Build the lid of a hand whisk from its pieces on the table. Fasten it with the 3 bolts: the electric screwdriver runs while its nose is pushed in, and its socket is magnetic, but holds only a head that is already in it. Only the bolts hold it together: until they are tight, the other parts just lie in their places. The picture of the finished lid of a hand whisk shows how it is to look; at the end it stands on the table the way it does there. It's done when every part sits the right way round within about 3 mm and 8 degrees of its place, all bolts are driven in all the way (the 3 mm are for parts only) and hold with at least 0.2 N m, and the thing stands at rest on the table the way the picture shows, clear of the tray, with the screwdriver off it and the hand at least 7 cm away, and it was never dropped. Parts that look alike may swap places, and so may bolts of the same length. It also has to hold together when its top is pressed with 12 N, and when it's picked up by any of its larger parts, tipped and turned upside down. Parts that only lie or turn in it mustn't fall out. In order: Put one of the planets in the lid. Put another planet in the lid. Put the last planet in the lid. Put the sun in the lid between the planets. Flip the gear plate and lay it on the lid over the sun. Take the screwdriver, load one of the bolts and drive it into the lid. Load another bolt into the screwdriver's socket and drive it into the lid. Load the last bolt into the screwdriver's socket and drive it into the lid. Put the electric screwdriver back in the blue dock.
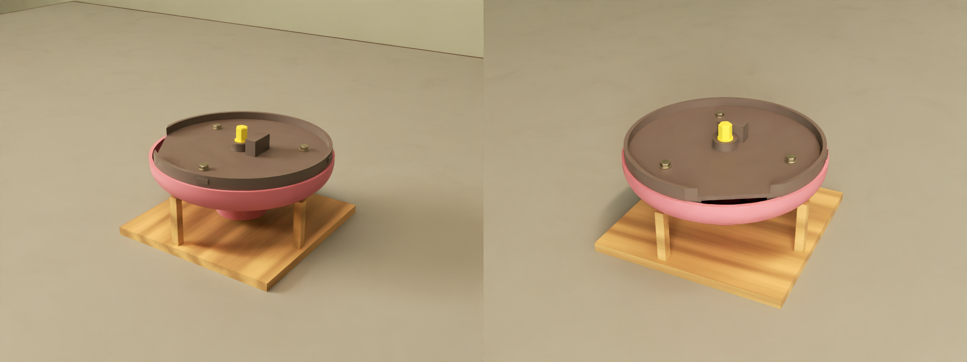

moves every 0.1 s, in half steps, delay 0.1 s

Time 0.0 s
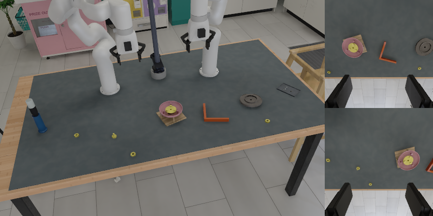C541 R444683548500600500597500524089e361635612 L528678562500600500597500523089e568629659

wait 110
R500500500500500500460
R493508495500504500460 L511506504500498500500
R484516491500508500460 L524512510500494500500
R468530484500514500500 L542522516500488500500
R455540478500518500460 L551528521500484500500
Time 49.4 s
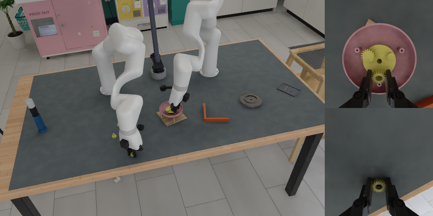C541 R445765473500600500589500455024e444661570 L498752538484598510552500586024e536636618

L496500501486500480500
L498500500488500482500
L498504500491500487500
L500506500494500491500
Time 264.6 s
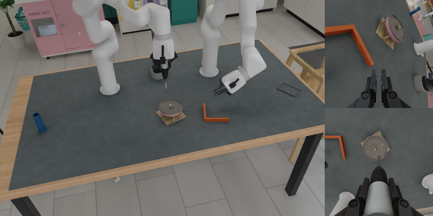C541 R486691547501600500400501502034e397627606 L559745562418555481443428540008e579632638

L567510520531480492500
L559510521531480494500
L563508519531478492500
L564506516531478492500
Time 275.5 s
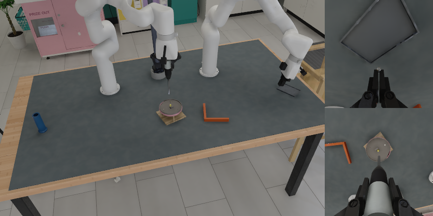C541 R491691544500600500401500516034e402628603 L652755590473596494500494400002e594638643

R502514500 L433492482483532507500e467482500
R500506500 L433492482483532507500
L432494483481534508500
L430494483481534506500
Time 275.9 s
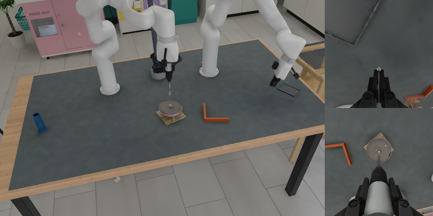C541 R491693544500600500401500517034e402628603 L638753586467594490476481405002e587634644

L432494484481532506500
L436494484481532506500
L438494485481530506500
L434496484479530506500e466488490
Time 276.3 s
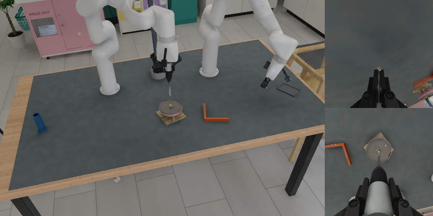C541 R491693544500600500401500517034e402628603 L623752582461591486456468416002e581632644

L433494482478530504500
L432496484478530504500
L432496484478530504500
L430498483478530504500
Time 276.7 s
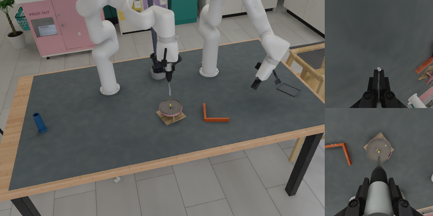C541 R491693544500600500401500517034e402628603 L609751579455587481440454434002e572629641

L429496479478530502500
L427494481476530503500
L432492484474528503500
L432492484474528503500
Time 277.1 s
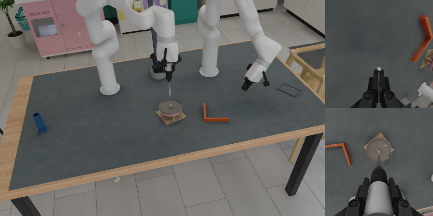C541 R491693544500600500401500517034e402628603 L594749575449583477429444458002e562628637

L435492482476528503500e460498491
L433492480476528501500
L433494480474528501500
L431494481472526501500
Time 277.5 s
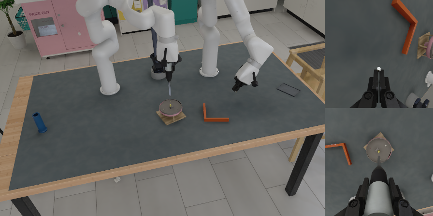C541 R491693544500600500401500517034e402628603 L580748570444578473423439484002e552628635

L430494483472526501500e466502502
L432494484474526501500
L430496485472526501500
L432496484471524499500
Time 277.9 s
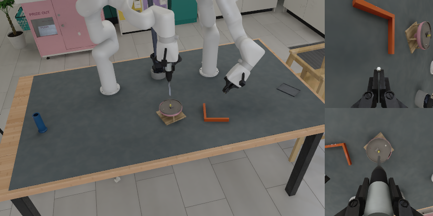C541 R491693544500600500401500517034e402628603 L565747567438572470422438511002e545629635

L434494484471524499500
L434494484471524497500e478502512
L436494484469522500500
L432492484469522498500
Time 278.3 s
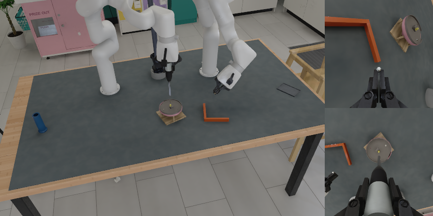C541 R491693544500600500401500517034e402628603 L551746563433566466426445538002e539629638

L434492484469522498500
L432494484471522497500
L430494485469522498500
L432494484469520498500e490502514
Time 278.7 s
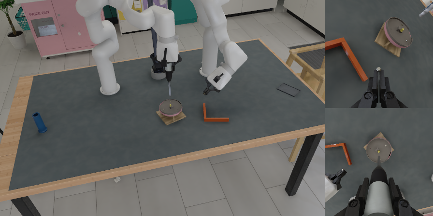C541 R491693544500600500401500517034e402628603 L536744560429560464433457561002e534630640

L432494486469518498500
L430494485467520496500e500500510
L434494484467518496500
L438494483467518496500
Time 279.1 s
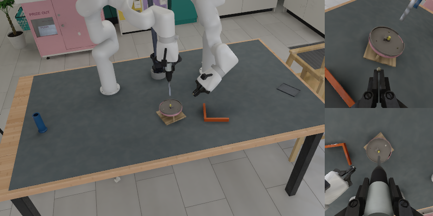C541 R491693544500600500401500517034e402628603 L522743556425553460442475577002e534630642

L440494483469516496500
L448494483471514495500e519496492
L450496485473514497500
L457498486481510497500
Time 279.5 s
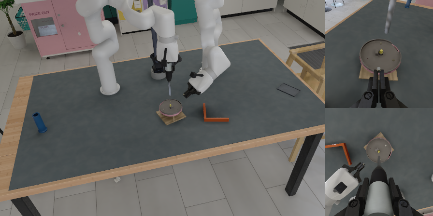C541 R491693544500600500401501517034e402628603 L511742553422546458451495587002e538629640

L458500484489504498500
L456498482e500502490
L455498478498500498500e476506492
L455502480
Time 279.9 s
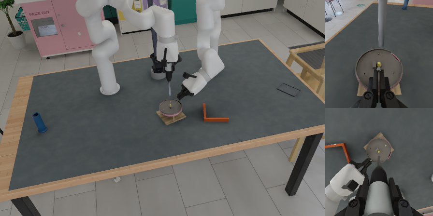C541 R491693544500600500401501517034e402628603 L501741549421545458453500588002e539629637

L464506482
L469506486
L480504490
L491500494
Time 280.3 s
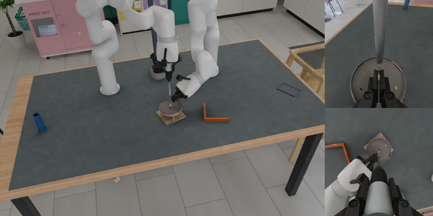C541 R491693544500600500401500517034e402628603 L495742546421545458453500588002e531632636

hold
hold
L500500500
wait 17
R500500500
R500508498
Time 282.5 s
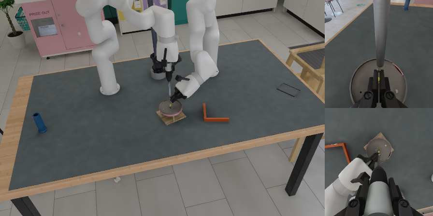C541 R491693544500600500401501517034e402628603 L494742546422545458453500588002e531632636

R499514496
R499512496
R500506498
R500506500
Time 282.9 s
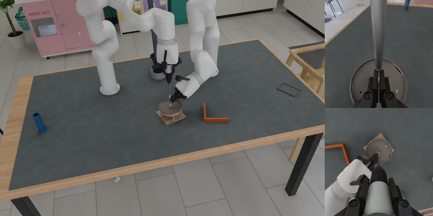C541 R491695544500600500401501517034e402628603 L494742546422545458453500588002e531632636

R498508500
hold
R500500500500496500500
R502498500500482500500
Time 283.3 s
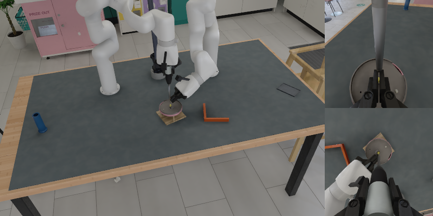C541 R491697544500600500401500516034e402628603 L494742546422545458453500588002e531632636

R502498502500468500500
R500498502500462500500
R500498502500462500500
R500500500500464500500
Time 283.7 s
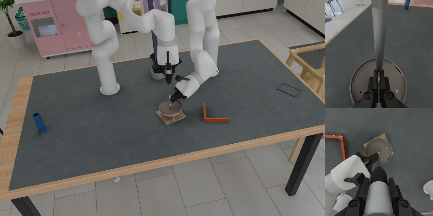C541 R491697544500600500400500490034e402628603 L494742546422545458453500588002e531632636

R500500500500462500500
R500500500500464500500
R500498500500464500500
R500498498500462500500
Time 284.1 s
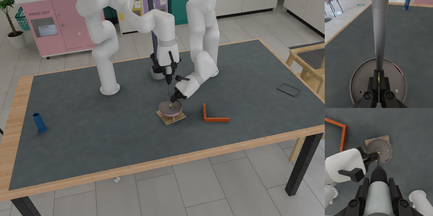C541 R491697544500600500407500464034e402628603 L494742546422545458453500588002e531632636

R500500498500462500500
R500500498500462500500
R500498500500464500500
R500498502500462500500
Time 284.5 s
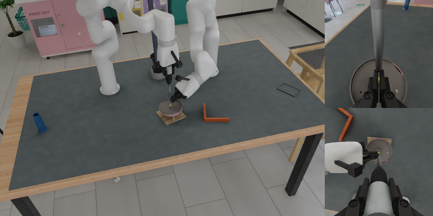C541 R491697544500600500421500439034e402628603 L494742546422545458453500588002e531632636

R502500502500464500500
R502500502500464500500
R500500502500462500500
R500500502500462498500 L500498500
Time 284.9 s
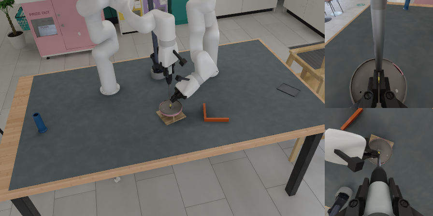C541 R491697544500600500440500420034e402628603 L495742546422545458453500588002e531632636

R500500502500462500500
R498500500502462500500
R498502500502462500500
R500502500500464500500
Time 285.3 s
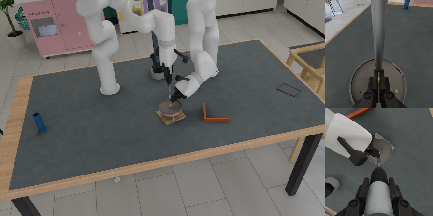C541 R491697544501600500466500406034e402628603 L494742546422545458453500588002e531632636

R500500500500468500500
R500500500500480500500
hold
hold
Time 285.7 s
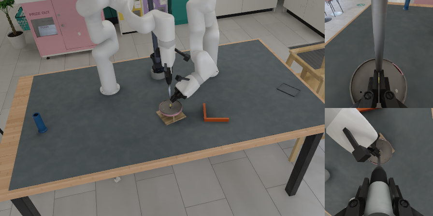C541 R491697544500600500480500402034e402628603 L494742546422546458453500588002e531632636

hold
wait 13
R498500498500510500500
R498498498500526500500
R500498498500536500500
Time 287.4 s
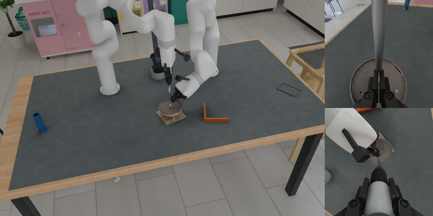C541 R491697544501600500472500404034e402628603 L494742546422545458453500588002e531632636

R500498500500542500500
R500498502500542500500
R500498502500542500500
R500498500500542500500
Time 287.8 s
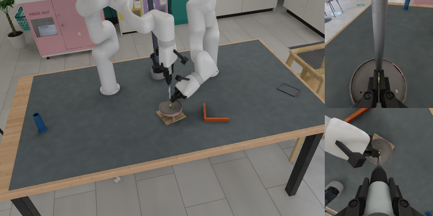C541 R491697544501600500444500417034e402628603 L494742546422545458453500588002e531632636

R500498500502540500500
R498498498502542500500
R500498500500542502500
R502498500500540502500
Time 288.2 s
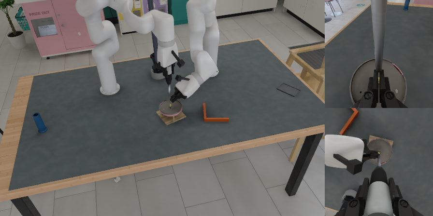C541 R491697544501600500421501438034e402628603 L494742546422545458453500588002e531632636

R502498500500540502500
R502498500500542500500
R502498502500540500500
R502498502500540500500
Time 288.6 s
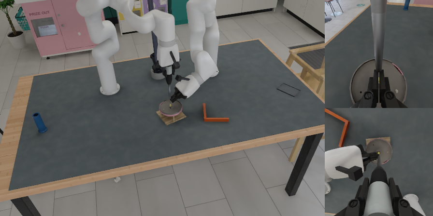C541 R491697544500600499407500464034e402628603 L495742546422545458453500588002e531632636

R500498500502542500500
R500498500502542500500
R498498500502542498500
R498498500500542500500
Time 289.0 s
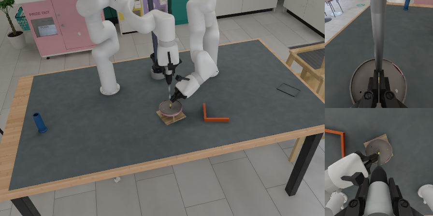C541 R491697544500600500400500494034e402628603 L495742546422545458453500588002e531632636

R500498500500540500500
R500498498502532500500
R500498500500516500500
R500498500500504500500
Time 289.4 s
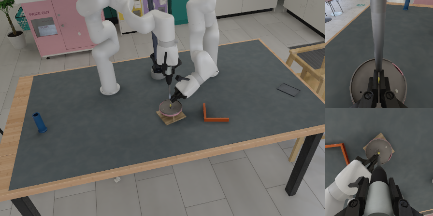C541 R491697544501600500401501517034e402628603 L495742546422545458453500588002e531632636

hold
hold
hold
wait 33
L500502500500500500514
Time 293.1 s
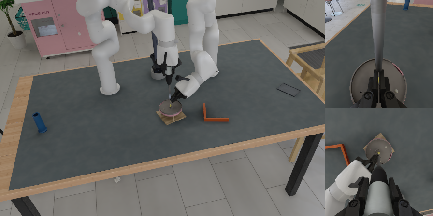C541 R491697544500600500401500517034e402628603 L495742546422545458453500588002e531632636

L500502500500500500506
hold
hold
hold
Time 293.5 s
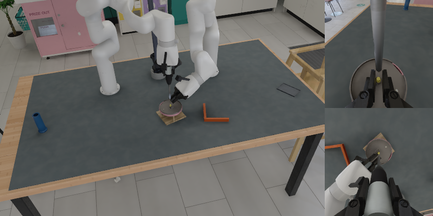C541 R491697544500600500401500517034e402628603 L495742546422545458453500588012e531632636

hold
L502498502
L509498506
L516498511500500502500
L514500510499500504500
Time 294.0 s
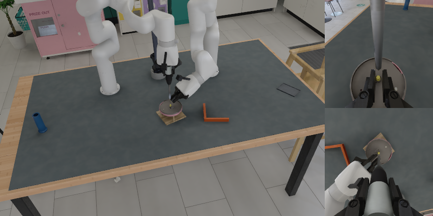C541 R491697544500600500401500517034e402628603 L496742547421545458453500588012e534631636

R502500500500498500500 L509500506496500509500
R506502497500492500500 L507502505492500514500
R511506496500484500500 L509502504491500516500
R517508495500478500500 L507500505489500518500
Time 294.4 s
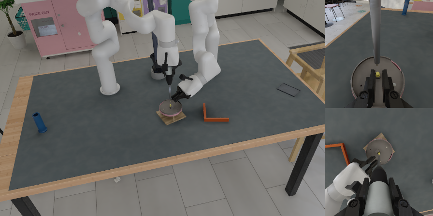C541 R492698543500600500401501511034e403628602 L498742548418536456453500588012e530633633

R521510494500472500500 L509500504490500520500
R525512491500468500500 L507500505491500518500
R522512490500466500500 L507502503494500513500
R519510492500468498500 L507502503496500509500
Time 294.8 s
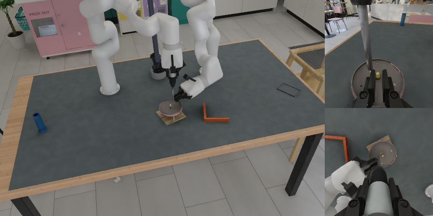C541 R497701541500600500401500488034e408629599 L500742549415523454452500588012e524637626

R515512491500476498500 L504500501497502507500
R515522491500486500500
R513528493
R510522498498498500500
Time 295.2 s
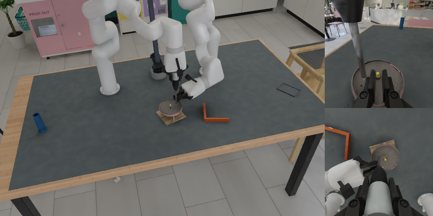C541 R500706540500600500403500476034e411630597 L500742549414520454453500588012e523638624

R504512499
R500508502
R498502500
hold
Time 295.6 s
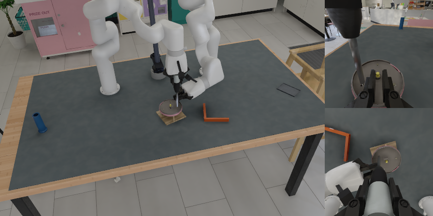C541 R501708540500600499403500476034e411630597 L500742549414520454453500588012e523638623

hold
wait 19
R502498498
R502500491
R502500487
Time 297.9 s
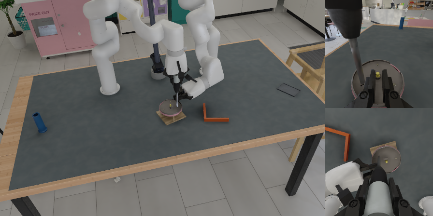C541 R501708539500600499403500476034e412630597 L500742549414520454453500588012e523638623

R500500492
R502500498
hold
R500502500
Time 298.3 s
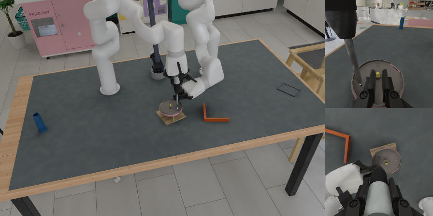C541 R501708538500600499403500476034e412630596 L500742549414520454453500588012e523638623

R500500500
R498500500
hold
R500498500
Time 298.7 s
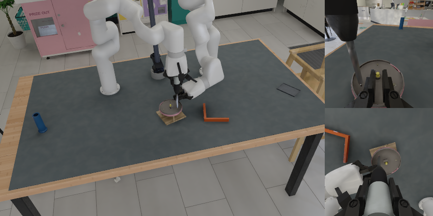C541 R501709538500600499403500476034e412630596 L500742549414520454453500588012e523638623

R502500502
hold
hold
R500498498
R499498496
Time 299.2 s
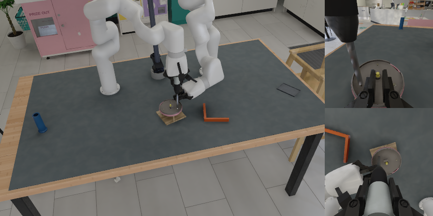C541 R501709538500600499403500476034e412630596 L500742549414520454453500588012e523638623

hold
R499498496
R500498498
R500498500
